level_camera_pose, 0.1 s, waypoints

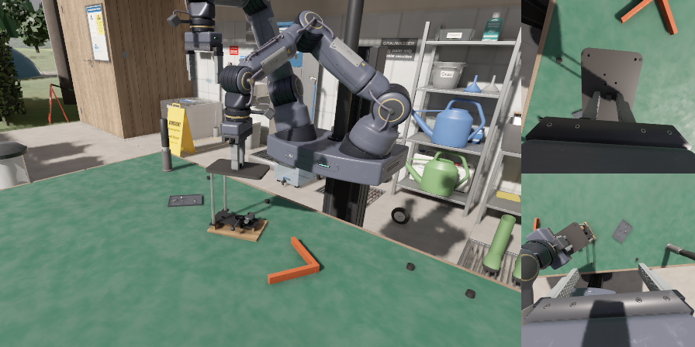R -161 80 939, 1 100 0, -75 0 66, 110. L -55 295 809, 1 100 0, -30 0 -95, 30. Base. Camera 501, 1 37 93, 100 -3 0
R460520485501600500425500566110 L486574452501600500470500405030 B500500500

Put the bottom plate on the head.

R460520485500600501425500566110 L486569452500600500471500404030 B500501500
